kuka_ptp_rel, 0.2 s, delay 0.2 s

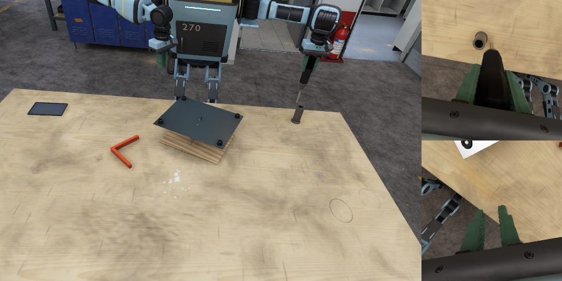R joints 131 39 -104 111 -78 83 15, 456 -161 252, 0 0 -100, 82 -58 0, 20. L joints 120 72 -82 94 93 -104 21, 469 476 299, -1 0 -100, -2 -100 0, 33. Torso joints 437. Base. Camera 1611 -17 837, -75 7 -65, 1 100 10

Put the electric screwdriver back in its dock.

L: PTP_REL {A1 -2.80, A2 1.54, A3 -0.74, A4 0.48, A5 -0.90, A6 3.39, A7 -1.26}
L: GRIP(0.0)
